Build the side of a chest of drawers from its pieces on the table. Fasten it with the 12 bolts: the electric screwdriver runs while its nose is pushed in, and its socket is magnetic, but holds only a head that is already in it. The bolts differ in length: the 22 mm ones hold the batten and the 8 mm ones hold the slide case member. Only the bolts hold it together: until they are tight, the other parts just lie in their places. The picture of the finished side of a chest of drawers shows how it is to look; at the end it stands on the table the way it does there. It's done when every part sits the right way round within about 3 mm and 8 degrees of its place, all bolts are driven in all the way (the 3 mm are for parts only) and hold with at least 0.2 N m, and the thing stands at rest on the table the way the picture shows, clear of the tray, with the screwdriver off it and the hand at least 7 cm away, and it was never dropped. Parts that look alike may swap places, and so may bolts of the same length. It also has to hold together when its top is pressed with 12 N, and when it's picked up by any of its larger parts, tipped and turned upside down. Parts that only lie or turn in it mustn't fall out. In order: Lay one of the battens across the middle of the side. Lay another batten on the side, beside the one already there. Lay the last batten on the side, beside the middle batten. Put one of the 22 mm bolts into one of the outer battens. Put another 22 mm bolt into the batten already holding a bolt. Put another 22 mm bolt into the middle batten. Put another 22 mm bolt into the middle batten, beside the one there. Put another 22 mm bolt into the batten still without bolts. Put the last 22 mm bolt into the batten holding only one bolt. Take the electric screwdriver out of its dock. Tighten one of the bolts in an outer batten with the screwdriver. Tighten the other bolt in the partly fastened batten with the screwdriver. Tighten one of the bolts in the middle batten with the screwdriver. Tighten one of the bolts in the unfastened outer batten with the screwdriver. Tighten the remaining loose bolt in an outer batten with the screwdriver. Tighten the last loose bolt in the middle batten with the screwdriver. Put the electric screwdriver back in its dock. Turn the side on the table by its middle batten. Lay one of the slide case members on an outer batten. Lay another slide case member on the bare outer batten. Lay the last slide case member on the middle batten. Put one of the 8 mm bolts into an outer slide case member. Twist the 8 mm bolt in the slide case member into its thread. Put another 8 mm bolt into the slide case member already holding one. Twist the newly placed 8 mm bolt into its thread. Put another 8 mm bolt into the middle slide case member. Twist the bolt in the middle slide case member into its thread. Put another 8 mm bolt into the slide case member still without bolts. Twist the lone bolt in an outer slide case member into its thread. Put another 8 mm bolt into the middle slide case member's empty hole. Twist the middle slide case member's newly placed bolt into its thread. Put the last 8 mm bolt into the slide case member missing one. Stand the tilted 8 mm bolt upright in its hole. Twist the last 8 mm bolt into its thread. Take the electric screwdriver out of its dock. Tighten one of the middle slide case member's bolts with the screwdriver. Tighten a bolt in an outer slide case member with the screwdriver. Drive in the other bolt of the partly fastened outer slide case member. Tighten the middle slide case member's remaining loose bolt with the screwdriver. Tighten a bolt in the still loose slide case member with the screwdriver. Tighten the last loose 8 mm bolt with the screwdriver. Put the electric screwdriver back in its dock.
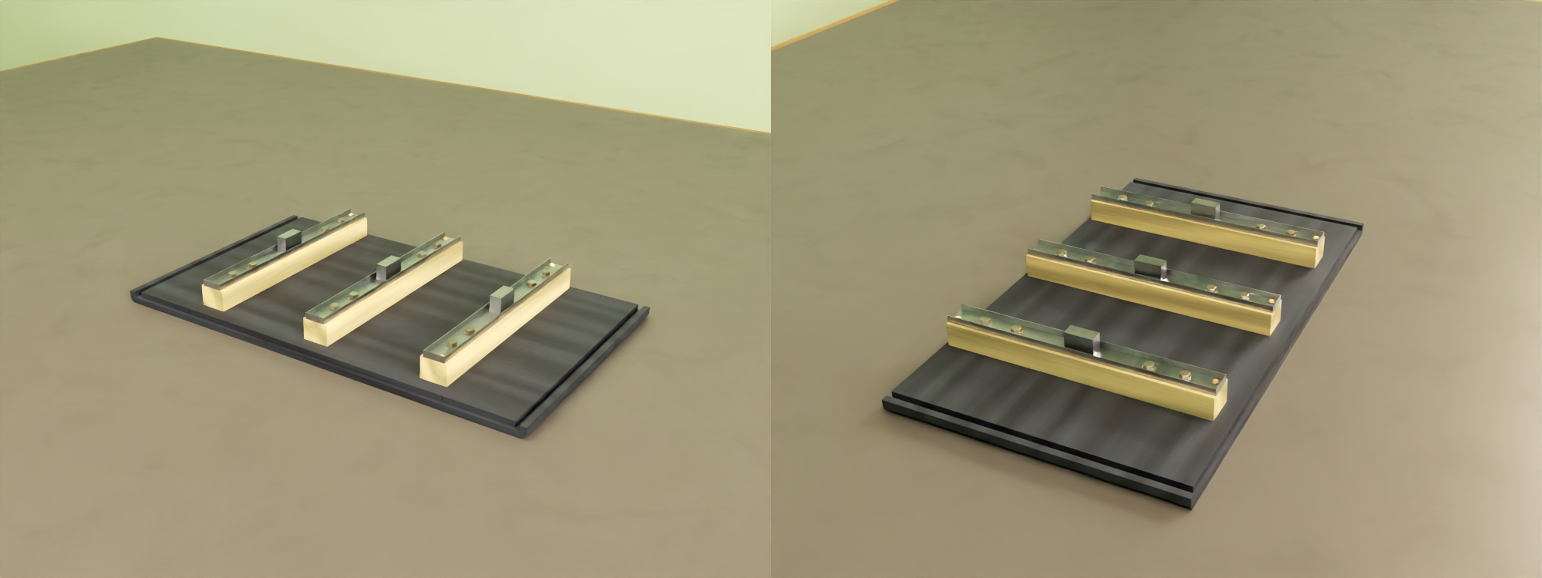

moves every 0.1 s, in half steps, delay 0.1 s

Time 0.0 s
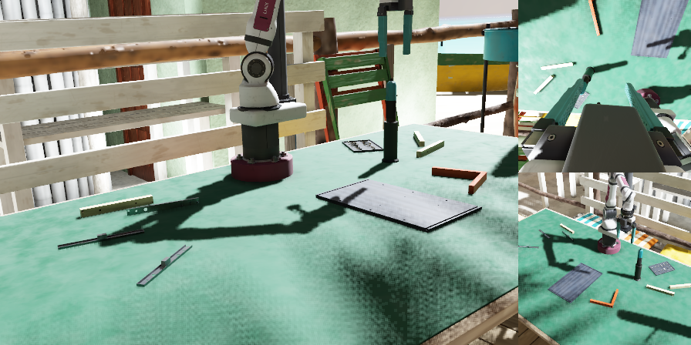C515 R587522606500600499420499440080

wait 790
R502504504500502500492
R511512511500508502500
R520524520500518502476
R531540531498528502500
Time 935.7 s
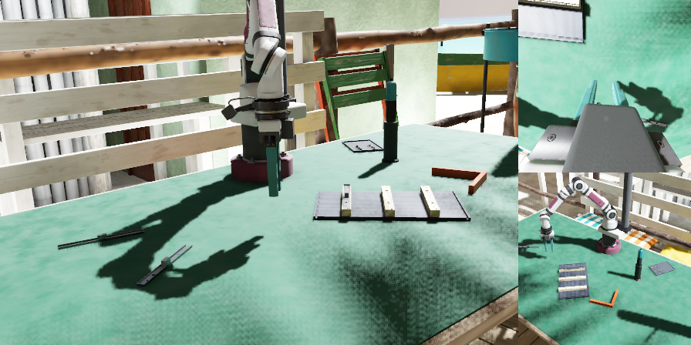C515 R505579505501600499484499401029

R409506435494596501500
R408510433494594501500
R410516431492592499500
R412520431490590499500
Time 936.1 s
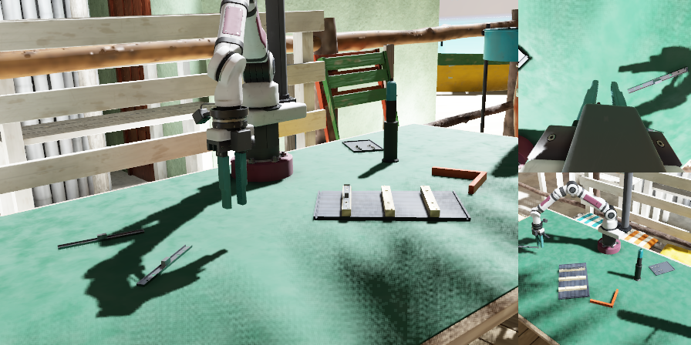C515 R484581489499600496419497442024

R412520433490590499500
R412524433488588497500
R417528435486582498500
R428528443486570498500
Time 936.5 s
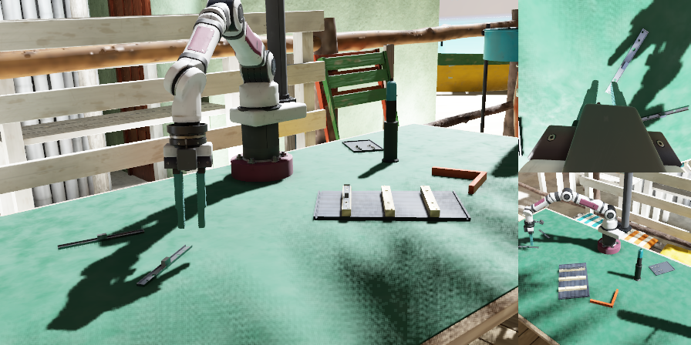C515 R466585475497600491400497503024

R447526457488552497500
R471528477492528499500
R489526491496510500500
R498516496
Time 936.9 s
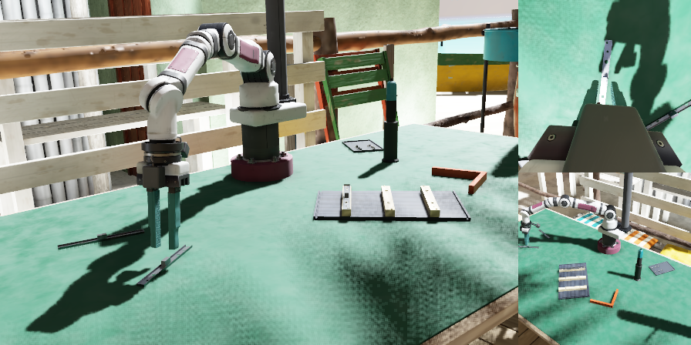C515 R456591468495599486406500534024

hold
hold
hold
hold
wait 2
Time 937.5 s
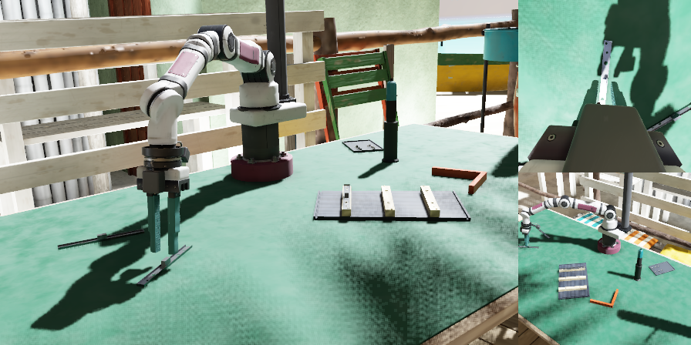C515 R456592468494599485406500534024

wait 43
R500502500
R500510500
R502518500
R502522500
R502520500
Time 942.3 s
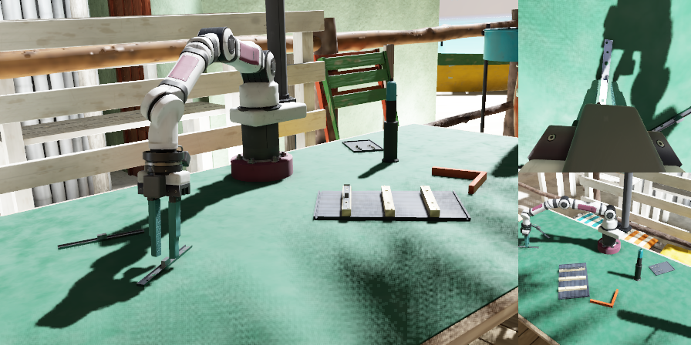C515 R457595468494599486406500534024

R500512500
hold
hold
R500500500500500500476
hold
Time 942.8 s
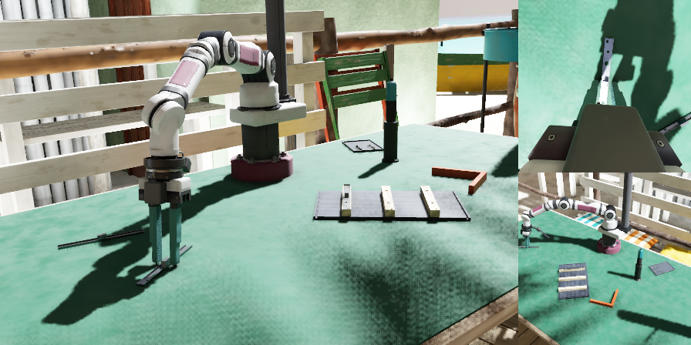C515 R457597468494599485406500534024

hold
hold
hold
hold
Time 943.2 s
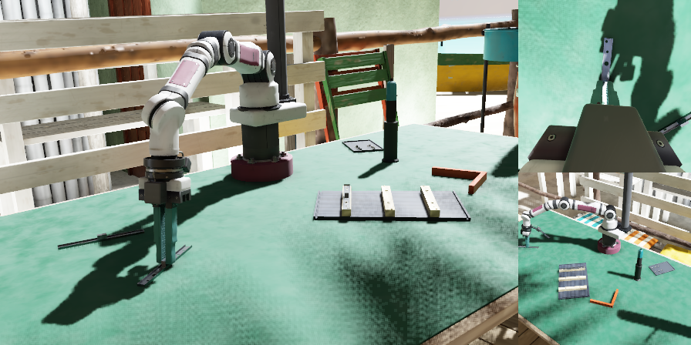C515 R457597468494599485406500534007

hold
hold
hold
hold
hold
hold
hold
R500500500
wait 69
R500494500
R502480502
R510464501500496500500
R526448501502484502500
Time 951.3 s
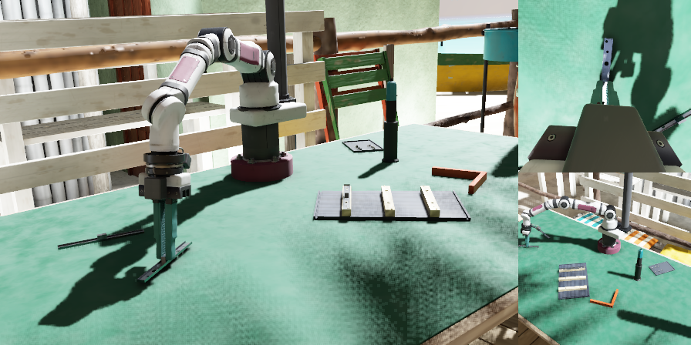C515 R457594468494599485406500534007

R548442501502470502500
R576456498504456502500
R594474496504446504500
R602484499504440504500
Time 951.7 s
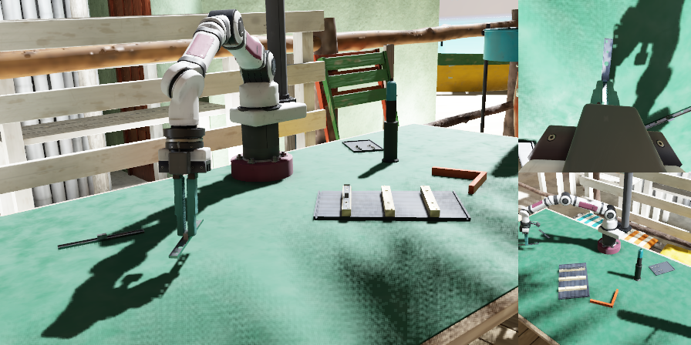C515 R469584468496599486400498509007

R603488503504440502500
R601488505504440502500
R601488507504440502500
R600488511504440500500
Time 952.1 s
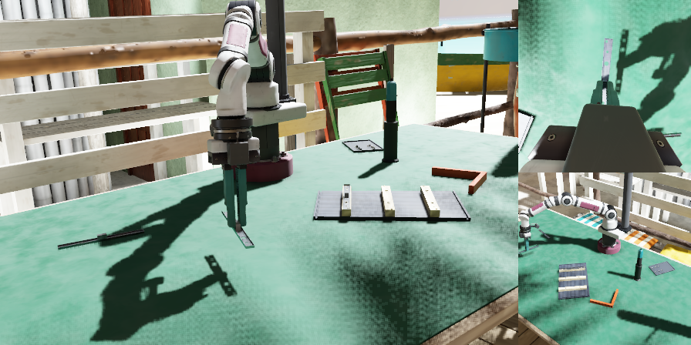C515 R491581469500599488406495465007

R600490517504440500500
R599490522502440500500
R597490526502440502500
R592492530502442502500
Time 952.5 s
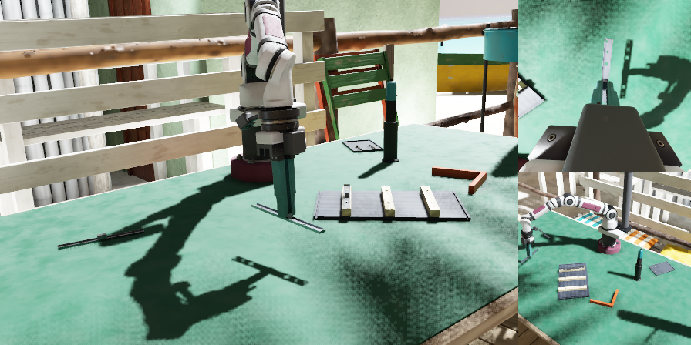C515 R512579472503600491431496428007

R588492533502442500500
R588492535504440500500
R589494539504440500500
R585496541502440500500
